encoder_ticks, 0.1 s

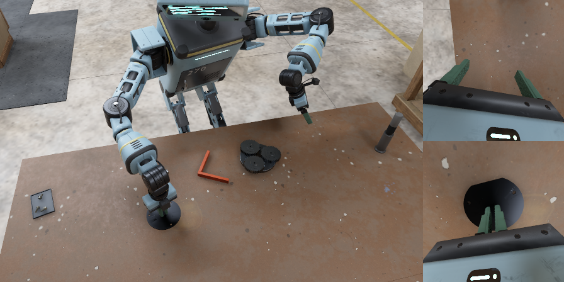R joints 112 46 -91 56 -91 80 2, 625 -450 18, 0 0 -100, -14 99 0, 8. L joints 144 42 -124 115 -106 86 -49, 520 294 115, 27 43 -86, 85 -53 1, 101. Torso joints 349. Base. Camera 1276 -578 1078, -61 31 -73, 47 88 -1
3323,2576,1009,2689,1014,2956,2073,8,3692,2524,639,3362,845,3026,1490,101,349,0,0,2048

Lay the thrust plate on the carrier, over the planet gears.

3327,2578,1009,2694,1013,2960,2076,0,3692,2525,639,3362,846,3026,1489,101,349,0,0,2048
